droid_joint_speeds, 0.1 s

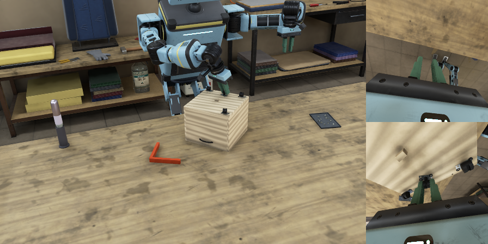R joints 115 9 -75 50 100 -91 111, 626 -31 955, -13 36 -92, -94 -35 0, 16. L joints 116 69 -63 109 98 -113 42, 443 391 1043, 0 -1 -100, 2 -100 1, 24. Torso joints 387. Base. Camera 2043 -633 1622, -85 24 -47, 29 96 -5

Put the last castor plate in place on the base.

[0.05, -0.01, 0.02, -0.01, 0.01, -0.04, 0.02, 1.00, 0.00, 0.00, 0.00, 0.00, 0.00, 0.00, 0.00, 0.78, 0.000, 0.000, 0.000, 0.00]
